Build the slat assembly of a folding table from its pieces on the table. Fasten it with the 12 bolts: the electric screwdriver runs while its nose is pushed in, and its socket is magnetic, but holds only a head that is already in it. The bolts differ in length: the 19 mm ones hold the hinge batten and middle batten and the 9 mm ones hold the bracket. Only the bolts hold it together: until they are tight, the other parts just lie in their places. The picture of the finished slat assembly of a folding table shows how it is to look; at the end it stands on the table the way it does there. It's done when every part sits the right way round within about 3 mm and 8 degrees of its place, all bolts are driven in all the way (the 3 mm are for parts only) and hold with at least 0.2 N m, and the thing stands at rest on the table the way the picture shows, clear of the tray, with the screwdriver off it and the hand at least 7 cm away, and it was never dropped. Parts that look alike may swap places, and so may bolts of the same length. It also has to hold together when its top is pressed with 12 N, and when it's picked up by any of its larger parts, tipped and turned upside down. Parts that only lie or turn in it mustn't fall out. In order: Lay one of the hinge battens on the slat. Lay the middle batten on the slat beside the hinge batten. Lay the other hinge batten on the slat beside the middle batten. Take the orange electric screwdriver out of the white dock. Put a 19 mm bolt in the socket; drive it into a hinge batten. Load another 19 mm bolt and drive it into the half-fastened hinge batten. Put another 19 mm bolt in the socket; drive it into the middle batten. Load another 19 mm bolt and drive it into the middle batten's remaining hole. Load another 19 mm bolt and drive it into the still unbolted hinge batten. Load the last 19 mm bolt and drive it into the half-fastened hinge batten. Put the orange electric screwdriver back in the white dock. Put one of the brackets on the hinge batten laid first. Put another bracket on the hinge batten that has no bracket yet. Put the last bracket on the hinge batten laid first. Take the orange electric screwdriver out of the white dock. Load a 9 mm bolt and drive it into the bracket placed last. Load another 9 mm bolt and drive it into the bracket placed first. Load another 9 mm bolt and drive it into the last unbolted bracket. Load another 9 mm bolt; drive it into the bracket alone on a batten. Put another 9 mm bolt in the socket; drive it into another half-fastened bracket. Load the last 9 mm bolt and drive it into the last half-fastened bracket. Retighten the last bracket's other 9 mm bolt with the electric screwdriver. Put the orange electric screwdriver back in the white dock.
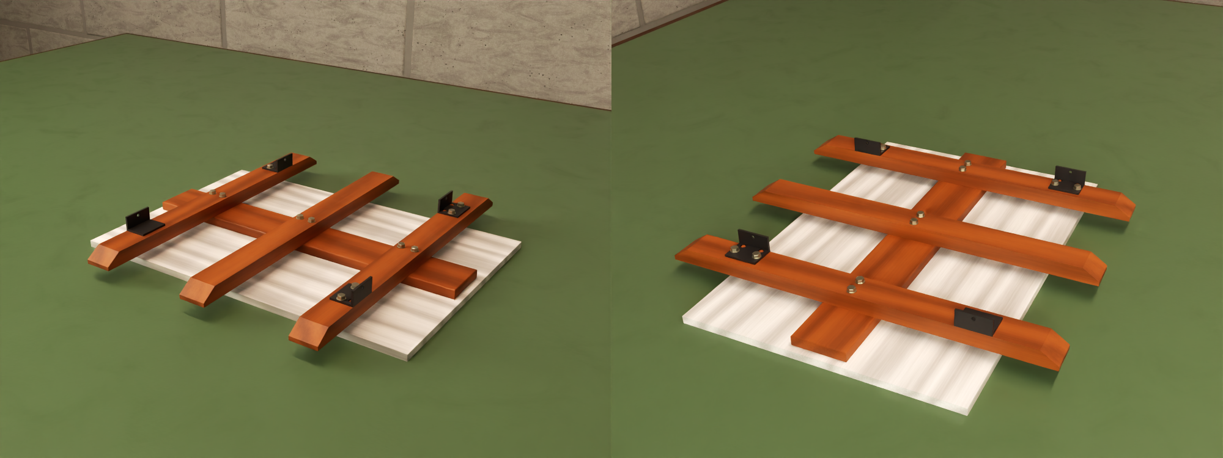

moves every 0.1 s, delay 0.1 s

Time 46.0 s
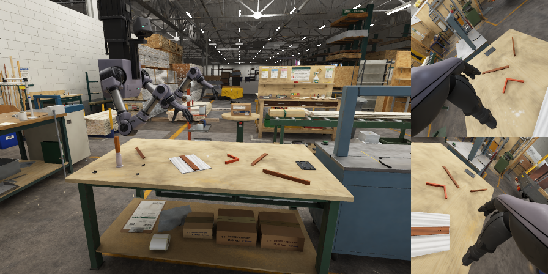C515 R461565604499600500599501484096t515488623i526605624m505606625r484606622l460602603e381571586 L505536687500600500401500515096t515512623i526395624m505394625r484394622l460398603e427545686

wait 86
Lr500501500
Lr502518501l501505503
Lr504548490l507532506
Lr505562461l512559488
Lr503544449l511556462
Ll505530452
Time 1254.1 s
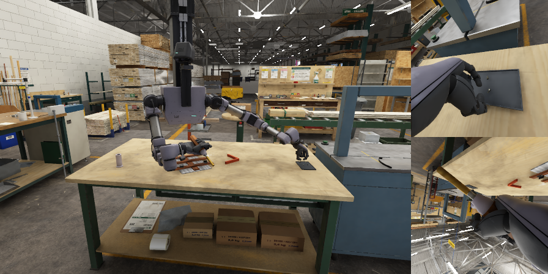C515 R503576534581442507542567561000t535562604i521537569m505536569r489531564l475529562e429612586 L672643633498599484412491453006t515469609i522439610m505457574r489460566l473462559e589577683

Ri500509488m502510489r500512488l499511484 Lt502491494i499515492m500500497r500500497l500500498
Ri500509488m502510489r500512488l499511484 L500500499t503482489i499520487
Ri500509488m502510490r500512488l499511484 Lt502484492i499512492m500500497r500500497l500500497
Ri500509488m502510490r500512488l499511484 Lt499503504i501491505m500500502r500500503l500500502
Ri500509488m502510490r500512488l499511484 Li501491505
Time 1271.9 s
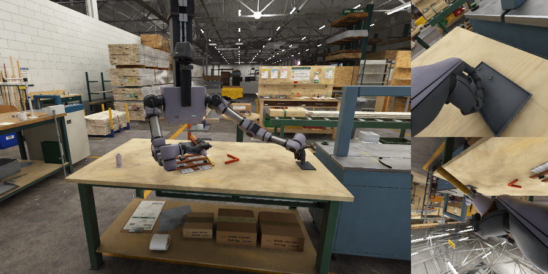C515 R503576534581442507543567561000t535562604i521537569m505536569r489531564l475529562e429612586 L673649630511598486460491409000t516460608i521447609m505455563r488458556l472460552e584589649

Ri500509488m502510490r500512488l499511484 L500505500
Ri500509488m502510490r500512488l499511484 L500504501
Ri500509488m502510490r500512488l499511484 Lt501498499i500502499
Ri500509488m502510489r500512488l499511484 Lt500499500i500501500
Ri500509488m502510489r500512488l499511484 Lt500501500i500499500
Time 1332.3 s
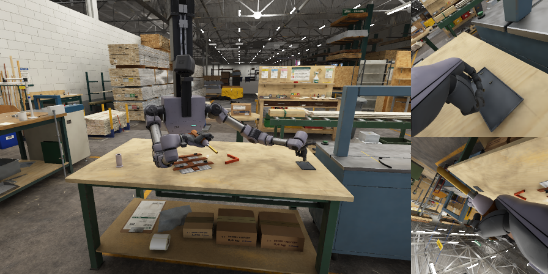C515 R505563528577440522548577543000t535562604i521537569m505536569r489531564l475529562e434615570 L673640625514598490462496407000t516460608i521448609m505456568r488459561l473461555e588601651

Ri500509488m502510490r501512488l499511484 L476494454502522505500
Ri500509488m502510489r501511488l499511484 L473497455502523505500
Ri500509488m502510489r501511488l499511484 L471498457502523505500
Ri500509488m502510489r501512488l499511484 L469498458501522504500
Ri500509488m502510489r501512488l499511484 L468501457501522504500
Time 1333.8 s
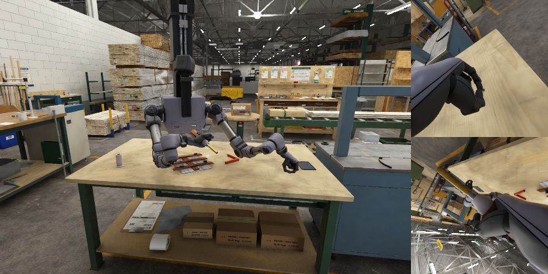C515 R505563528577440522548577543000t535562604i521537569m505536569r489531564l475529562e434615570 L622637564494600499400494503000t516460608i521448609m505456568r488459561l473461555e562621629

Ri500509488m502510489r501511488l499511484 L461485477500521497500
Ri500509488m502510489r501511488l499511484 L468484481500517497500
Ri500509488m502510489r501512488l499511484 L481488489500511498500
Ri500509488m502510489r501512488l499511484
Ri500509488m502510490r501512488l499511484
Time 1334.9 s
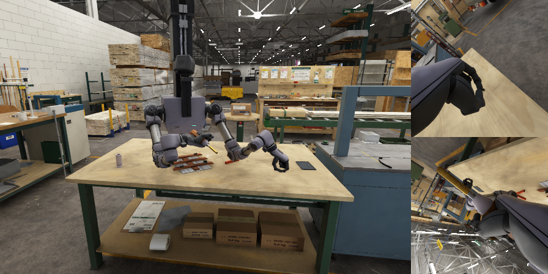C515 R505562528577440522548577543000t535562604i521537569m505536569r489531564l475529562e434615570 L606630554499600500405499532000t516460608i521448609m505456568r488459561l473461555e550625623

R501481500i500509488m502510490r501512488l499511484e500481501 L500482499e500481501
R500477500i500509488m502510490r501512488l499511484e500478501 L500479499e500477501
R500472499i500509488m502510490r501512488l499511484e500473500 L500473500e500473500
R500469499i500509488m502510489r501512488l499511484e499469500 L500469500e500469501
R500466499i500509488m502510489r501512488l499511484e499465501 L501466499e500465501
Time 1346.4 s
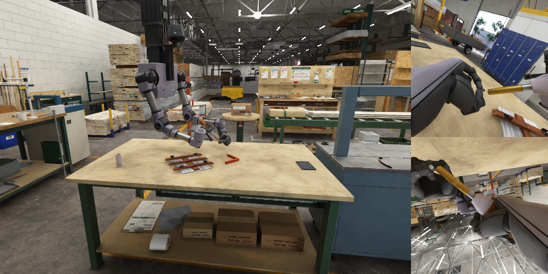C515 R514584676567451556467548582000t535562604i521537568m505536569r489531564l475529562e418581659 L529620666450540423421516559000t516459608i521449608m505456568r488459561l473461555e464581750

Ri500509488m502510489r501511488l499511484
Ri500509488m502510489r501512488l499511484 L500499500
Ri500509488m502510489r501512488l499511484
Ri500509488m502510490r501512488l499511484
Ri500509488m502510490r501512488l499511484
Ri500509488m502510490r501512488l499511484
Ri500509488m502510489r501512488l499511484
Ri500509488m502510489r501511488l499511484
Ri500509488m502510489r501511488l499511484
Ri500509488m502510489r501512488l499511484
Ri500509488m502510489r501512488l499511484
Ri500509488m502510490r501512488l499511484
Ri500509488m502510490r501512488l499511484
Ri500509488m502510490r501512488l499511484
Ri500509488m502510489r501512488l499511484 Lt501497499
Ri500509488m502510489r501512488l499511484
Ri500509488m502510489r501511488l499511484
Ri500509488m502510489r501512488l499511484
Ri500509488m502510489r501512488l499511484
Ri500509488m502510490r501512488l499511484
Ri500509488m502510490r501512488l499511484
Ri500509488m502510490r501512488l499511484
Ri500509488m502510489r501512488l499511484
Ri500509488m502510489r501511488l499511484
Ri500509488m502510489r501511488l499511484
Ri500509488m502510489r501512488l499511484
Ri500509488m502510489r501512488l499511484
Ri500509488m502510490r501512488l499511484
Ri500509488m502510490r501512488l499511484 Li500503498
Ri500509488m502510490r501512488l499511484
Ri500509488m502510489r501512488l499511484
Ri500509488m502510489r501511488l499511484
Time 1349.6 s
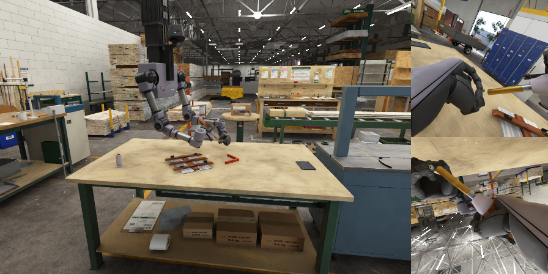C515 R514584676567451556467548582000t535562604i521537568m505536569r489531564l475529562e418581659 L529619666450540423421516559000t516459608i521449609m505456568r488459561l473461555e464581750

Ri500509488m502510489r501511488l499511484
Ri500509488m502510489r501512488l499511484
Ri500509488m502510489r501512488l499511484
Ri500509488m502510490r501512488l499511484
Ri500509488m502510490r501512488l499511484
Ri500509488m502510490r501512488l499511484
Ri500509488m502510489r501512488l499511484
Ri500509488m502510489r501512488l499511484
Ri500509488m502510489r501511488l499511484
Ri500509488m502510489r501512488l499511484
Ri500510488m502510489r501512488l499511484
Ri500510488m502510490r501512488l499511484 Lt502497498
Ri500509488m502510490r501512488l499511484
Ri500509488m502510490r501512488l499511484
Ri500509488m502510489r501511488l499511484
Ri500509488m502510489r501511488l499511484
Ri500510488m502510489r501512488l499511484
Ri500510488m502510489r501512488l499511484
Ri500509488m502510489r501512488l499511484
Ri500509488m502510490r501512488l499511484 L500500499497500497500
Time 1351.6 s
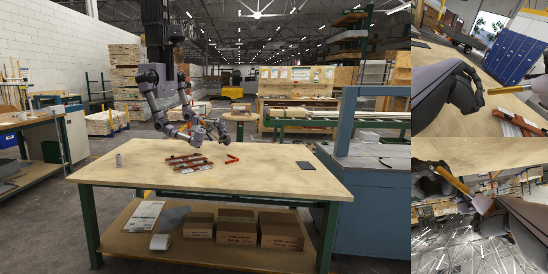C515 R514584676567451556467548582000t535562604i521537568m505536569r489531564l475529562e418581659 L529619666450540423421516559000t516459608i521449608m505456568r488459561l473461555e464581750

Ri500509488m502510490r501512488l499511484 L498500500489500492500
Ri500510488m502510490r501512488l499511484 L497500500483500487500
Ri500510488m502510489r501512488l499511484 L497499501480500485500
Ri500509488m502510489r501511488l499511484 L498498500483499487500
Ri500509488m502510489r501511488l499511484 L500499500490499492500
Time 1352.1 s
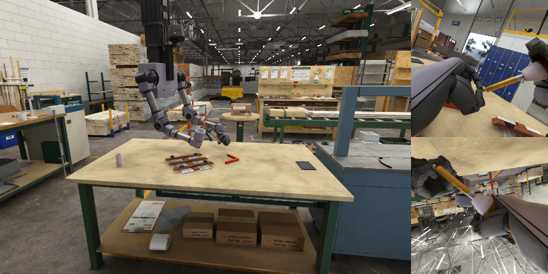C515 R514584676567451556467548582000t535562604i521537568m505536569r489531564l475529562e418581659 L528619665457529415426543552000t516459608i521449608m505456568r488459561l473461555e468580752

Ri500510488m502510489r501512488l499511484
Ri500510488m502510489r501512488l499511484 L500500500499500500500
Ri500510488m502510490r501512488l499511484
Ri500509488m502510490r501512488l499511484
Ri500509488m502510490r501512488l499511484
Ri500510488m502510489r501511488l499511484
Ri500510488m502510489r501511488l499511484
Ri500510488m502510489r501512488l499511484
Ri500510488m502510489r501512488l499511484
Ri500510488m502510489r501512488l499511484
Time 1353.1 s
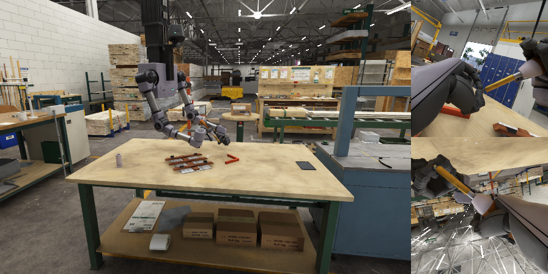C515 R515584676567451556467548582000t535562604i521537568m505536569r489531564l475529562e418581659 L528619665459526413428549549000t516459608i521449608m505456568r488459561l473461555e471579752

Ri500510488m502510490r501512488l499511484
Ri500510488m502510490r501512488l499511484 L498498500
Ri500510488m502510490r501512488l499511484 L497497500
Ri500509488m502510489r501511488l499511484 L497498500
Ri500509488m502510489r501511488l499511484 L499499500
Ri500510488m502510489r501512488l499511484 L500498499
Ri500510488m502510489r501512488l499511484 L500498498500500501500
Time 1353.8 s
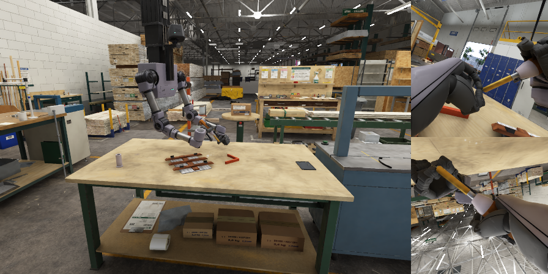C515 R514584676567451556467548581000t535562604i521537568m505536569r489531564l475529562e418581659 L527618666459526413428549549000t516459608i521449608m505456568r488459561l473461555e469579753

Ri500510488m502510489r501512488l499511484 L499499499502498506500
Ri500510488m502510490r501512488l499511484 L498500500505496512500
Ri500510488m502510490r501512488l499511484 L496502502506495516500
Ri499510488m502510490r501512488l499511484 L496502502506495516500
Ri499509488m502510489r501511488l499511484 L498501501504496511500
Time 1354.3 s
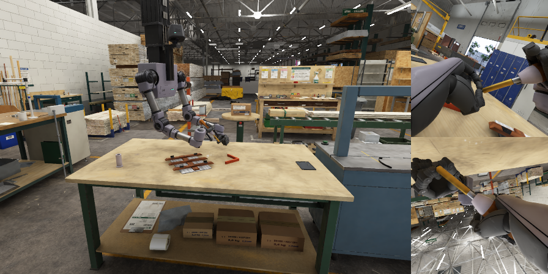C515 R514584676568452556467548581000t535562604i521537568m505536569r489531564l475529562e418581659 L526618666459525412420536548000t516459607i521449608m505456568r488459561l473461555e463581754

Ri499510488m502510489r501511488l499511484 L500500500502498504500t501497499
R501500500i499510488m502510489r501512488l499511484 L501501500
Ri499510488m502510489r501512488l499511484 L502502500
Ri499510488m502510490r501512488l499511484 L503503500
Ri499510488m502510490r501512488l499511484 L504503500
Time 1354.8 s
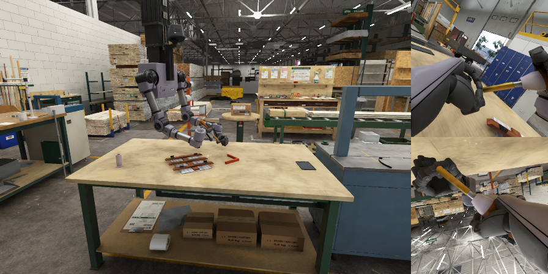C515 R514584676568452556467548582000t535562604i521537568m505536569r489531564l475529562e418581659 L526619666459524412415526546000t517459608i521448609m505456568r488459561l473461555e460582754

R501498500i499510488m502510490r501512488l499511484 L504503500
Ri499510488m502510489r501512488l499511484 L503502500t499497498i500502499
Ri499510488m502510489r501512488l499511484
Ri499510488m502510489r501512488l499511484 Lt500497499i500503499
Ri499510488m502510490r501512488l499511484 Lt500496498i500504498m500500499r500500499l500500499
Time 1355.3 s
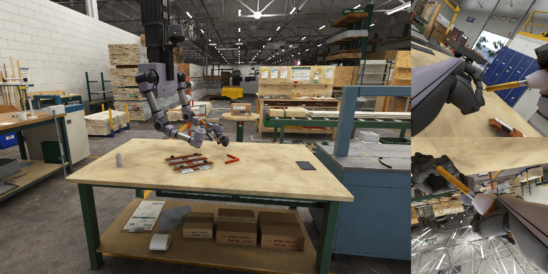C515 R515584676567451556467548581000t535562604i521537568m505536569r489531564l475529562e418581659 L527620666459524412415526546000t516458607i521449608m505456568r488459561l473461555e462582754

Ri499510488m502510490r501512488l499511484 Lm500500498
Ri499510488m502510490r501512488l499511484 Lt501495497i500505497r500500498
Ri499510488m502510489r501512488l499511484 Lt501494497i500506497m500500498r500499498l500499499
Ri499510488m502510489r501511488l499511484 Lt501493497m500499498l500499498
Ri499510488m502510489r501511488l499511484 Li499507496m500499498r500499498
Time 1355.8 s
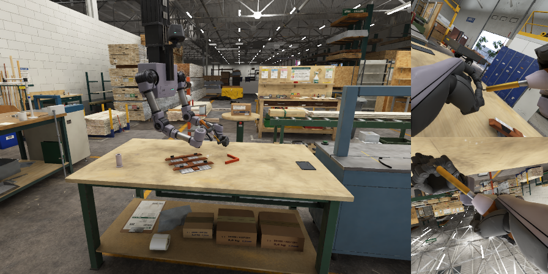C515 R515584676567452556467548581000t535562604i521537568m505536569r489531564l475529562e418581659 L527620666459524412415526546000t516458607i521450608m505456566r488458559l473461554e462582754

Ri499510488m502510490r501512488l499511484 Lt501492496i499508495m500499498
Ri499510488m502510490r501512488l499511484 Lt501491496m500500498l500499499
Ri499510488m502510490r501512488l499511484 Lr500500499
Ri499510488m502510489r501512488l499511484
Ri499510488m502510489r501512488l499511484 Li499509494l500500499
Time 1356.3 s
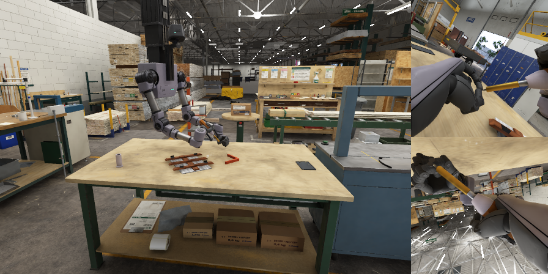C515 R515584676568452556467548581000t535562604i521537568m505536569r489531564l475529562e418581659 L527620666459524412415526546000t515457608i521450609m505455563r488457557l472460552e462582754

Ri499510488m502510489r501512488l499511484
Ri499510488m502510490r501512488l499511484
Ri499510488m502510490r501512488l499511484 Li499508495
Ri499510488m502510490r501512488l499511484
Ri499510488m502510489r501512488l499511484
Ri499510488m502510489r501512488l499511484 Lt502493497i500507496l500500501
Ri499510488m502510489r501512488l499511484 Lt502494497m500500501r500500501
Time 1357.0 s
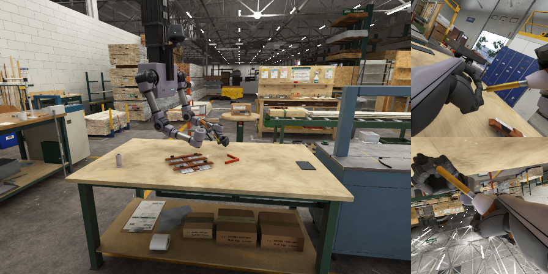C515 R515584676568452556467548581000t535562604i521537568m505536569r489531564l475529562e418581659 L527620666459524412415526546000t515456608i521451609m505455563r488458556l472460551e462582754

Ri499510488m502510490r501512488l499511484 Li500506496l500501501
Ri499510488m502510490r501512488l499511484 Lt502496498i500504497m500500502r500501502l500501501
Ri499510488m502510490r501512488l499511484 Lm500501502r500501502l500501502
Ri499510488m502510490r501512488l499511484 Lt502495498i500505497m500501502
Ri499510488m502510489r501512488l499511484 Lt502495497
Ri499510488m502510489r501511488l499511484
Ri499510488m502510489r501511488l499511484
Ri499510488m502510490r501512488l499511484
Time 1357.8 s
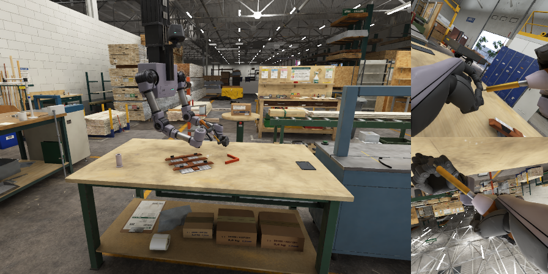C515 R515584676568452556467548581000t535562604i521537568m505536569r489531564l475529562e418581659 L527620666459524412415526546000t515456608i521451609m505456566r488458559l473461553e462582754

Ri499510488m502510490r501512488l499511484
Ri499510488m502510490r501512488l499511484
Ri499510488m502510490r501512488l499511484
Ri499510488m502510490r501512488l499511484
Ri499510488m502510489r501512488l499511484
Ri499510488m502510489r501512488l499511484
Ri499510488m502510489r501512488l499511484
Ri499510488m502510490r501512488l499511484
Ri499510488m502510490r501512488l499511485
Ri499510488m502510490r501512488l499511485
Ri499510488m502510490r501511488l499511484
Ri499510488m502510489r501511488l499511484
Ri499510488m502510489r501511488l499511484
Ri499510488m502510489r501512488l499511484
Ri499510488m502510490r501512488l499511484
Ri499510488m502510490r501512488l499511484
Ri499510488m502510490r501512488l499511484 Lt502496498i500504497m500500501r500500501
Ri499510488m502510489r501512488l499511484 Lt501501499i500499499m500500503r500501503l500501502
Ri499510488m502510489r501512488l499511484 Lt501507500i501493500m500500506r500501505l500501504
Ri499510488m502510489r501511488l499511484 Lt501509501i501491501m500500506r500501506l500501506
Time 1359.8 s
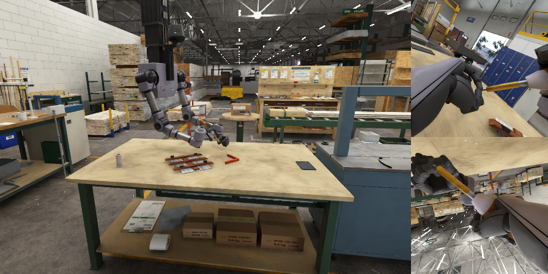C515 R515584676568452556467548581000t535562604i521537568m505536569r489531564l475529562e418581659 L527620666459524412415526546000t515457607i521450609m505456568r489459561l473461555e462582754

Ri499510488m502510490r501512488l499511484 Lt500508501m500500505l500501504
Ri499510488m502510490r501512488l499511484 L501500500
Ri499510488m502510490r501512488l499511484 Li500499500
Ri499510488m502510489r501511488l499511484
R497496500i499510488m502510489r501511488l499511484 L504500505
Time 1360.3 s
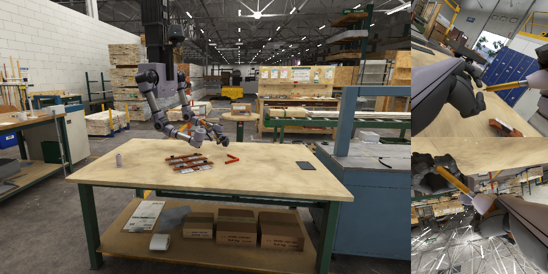C515 R515584676567451556467548582000t535562604i521537568m505536569r489531564l475529562e418581659 L528620666459524412415526546002t515466608i522442610m505457574r489460566l473463559e462582754

R490487501i499510488m502510489r501512488l499511484 L512498516502499500500
R482486503500501505500i499510488m502510490r501512488l499511484 L518495528505497500500
R477495508501502514500i499510488m502510490r501512488l499511484 L520490539508496500500
R475509511502503521500i499510488m502510489r501512488l499511484 L519487545510495500500
R477517513502504525500i499510488m502510489r501511488l499511484 L520484548512494499500
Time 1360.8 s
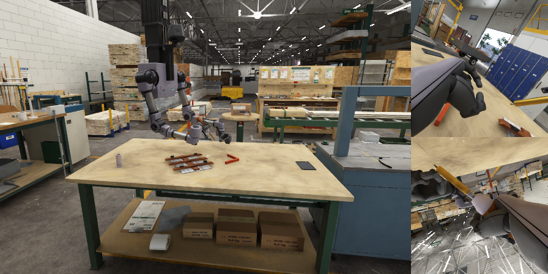C515 R507581677574460554463543582000t535562604i521537568m505536569r489531564l475529562e411583662 L535617678463531413414523545002t515466608i522442610m505457574r489460566l473463559e463582761

R479521513502504527500i499510488m502510489r501511488l499511484 L521483549512494499500
R481522511502504527500i499510488m502510489r501512488l499511484 L520483547511494500500
R481523510502504527500i499510488m502510490r501512488l499511484 L521483547511494500500
R481526511502504526500i499510488m502510490r501512488l499511484 L524483547512494499500
R485527510502503521500i499510488m502510490r501512488l499511484 L525484547512494499500
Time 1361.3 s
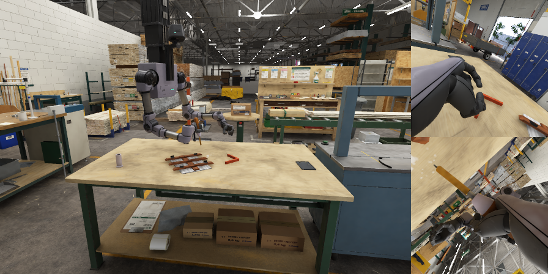C515 R497594683588497547455520587000t535562604i521537568m505536569r489531564l475529562e396584669 L545609704472550418409514539002t515466608i522442610m505457574r489460566l473463559e461580781

R492528506501502512500i499510488m502510489r501512488l499511484 L524484546511494499500
R498523502i499510488m502510489r501511488l499511484 L523483546511494500500
R500514500i499510488m502510489r501511488l499511484 L523482547511494500500
Ri499510488m502510489r501512488l499511484 L524481547512494499500
Ri499510488m502510489r501512488l499511484 L524482546512494499500
